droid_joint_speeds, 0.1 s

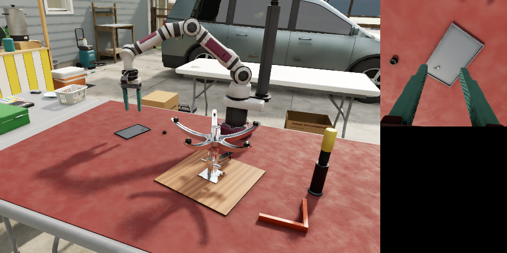R joints 62 44 75 -22 74 88, 220 -430 131, -3 2 -100, 17 -99 -2, 48. Camera 1217 218 557, -86 -32 -40, -36 93 3

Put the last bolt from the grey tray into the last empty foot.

[0.04, 0.04, 0.06, -0.02, -0.01, 0.68, 0.52]
